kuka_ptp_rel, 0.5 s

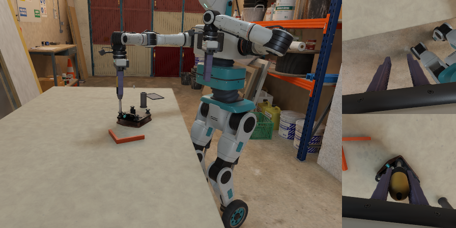R joints 88 12 -84 48 85 -93 -128, 614 -129 174, 1 0 -100, -28 -96 0, 34. L joints 96 53 -73 128 -73 105 45, 330 200 279, 0 0 -100, -54 -84 0, 40. Torso joints 362. Base. Camera 1126 1052 491, -55 -77 -32, -82 57 4

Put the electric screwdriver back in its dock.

R: PTP_REL {A1 0.33, A2 0.24, A3 0.18, A4 0.39, A5 0.09, A6 -0.41, A7 0.15}
R: GRIP(24.2)
L: PTP_REL {A1 0.02, A2 -0.01, A3 0.01, A4 0.04, A5 0.02, A6 0.00, A7 0.06}
